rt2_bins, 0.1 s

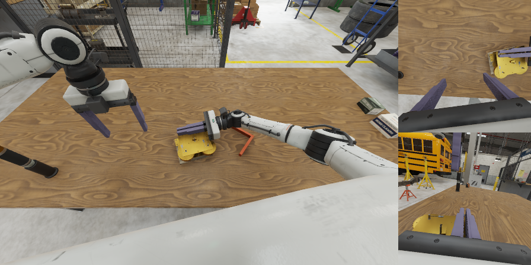R 509 -6 86, 7 98 -17, 100 -7 0, 6. L 459 166 209, 0 0 -100, 0 -100 0, 110. Base. Head -12 54. Camera 141 -15 569, 58 -12 -81, -21 -98 0

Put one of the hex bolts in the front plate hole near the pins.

0 128 128 128 128 128 128 255 128 128 128 128 128 128 35 128 128 128 128 128
